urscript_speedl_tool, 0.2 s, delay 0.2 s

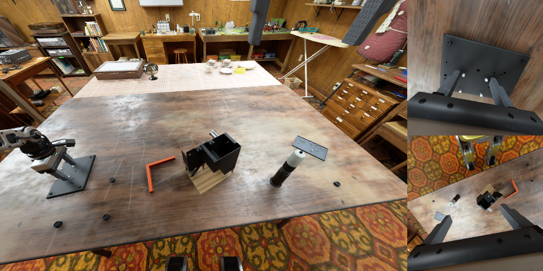R 122 30 199, 0 100 0, -100 0 0, 110. L -583 525 301, 0 100 0, 27 0 -96, 68. Base. Head 0 46. Camera 551, 0 72 70, 100 0 0

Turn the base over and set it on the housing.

speedl(in_tool([0.000, 0.000, 0.000, 0.00, 0.00, 0.00]), a=5) # right
rq_move(0) # right
speedl(in_tool([0.000, 0.000, 0.000, 0.00, 0.00, 0.00]), a=5) # left
rq_move(98) # left
set_base([0.000, 0.000, 0.00])
set_head([0.00, 0.00])
